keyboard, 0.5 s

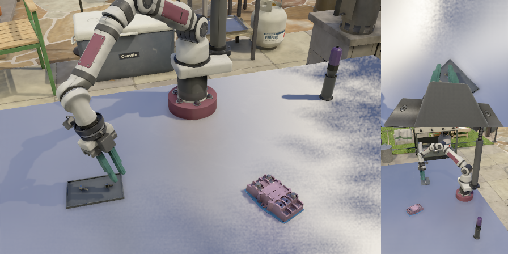R -193 669 710, 26 96 2, -60 18 -78, 17. Camera 744, -1 59 80, 100 1 0

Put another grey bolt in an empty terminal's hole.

> a78 f16 w9 k4 q24 j11
